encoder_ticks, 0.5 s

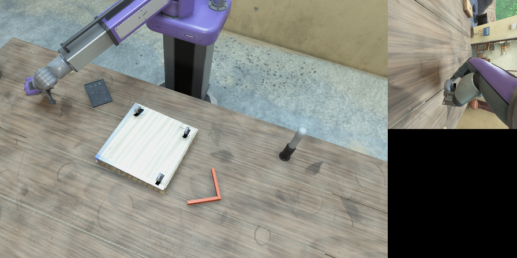R joints 30 74 166 -45 -65 34, 550 -434 59, -52 -19 -83, 50 -86 -12, 8, tips 15 26 122, 15 67 123, 7 32 70, -8 29 64, -17 31 57. Torso joints 690. Base. Camera 1111 439 1107, -51 -14 -85, -35 94 5
2386,2885,166,1534,1314,2435,8,15,26,122,15,67,123,7,32,70,-8,29,64,-17,31,57,690,0,0,2048

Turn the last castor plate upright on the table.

2469,2921,150,1813,1373,2287,0,16,47,114,18,46,117,7,32,70,-8,29,63,-16,31,58,690,0,0,2048
